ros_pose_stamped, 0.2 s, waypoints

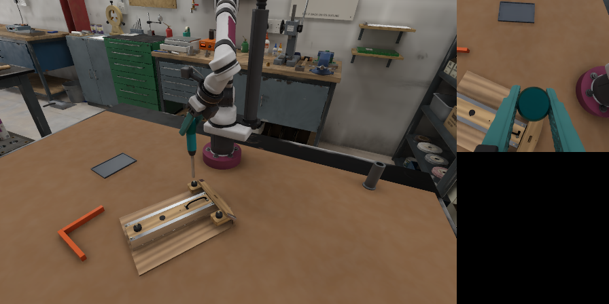R 254 -4 267, -13 -52 -84, -97 25 0, 34. Camera 785 337 599, -78 -30 -55, -39 92 4
pose: {position: {x: 0.2539, y: -0.0037, z: 0.2670}, orientation: {x: 0.589, y: -0.758, z: 0.173, w: 0.221}}
gripper: {position: 0.0340}

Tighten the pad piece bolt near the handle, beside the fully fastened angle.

pose: {position: {x: 0.2530, y: -0.0025, z: 0.2592}, orientation: {x: 0.586, y: -0.759, z: 0.174, w: 0.224}}
gripper: {position: 0.0250}
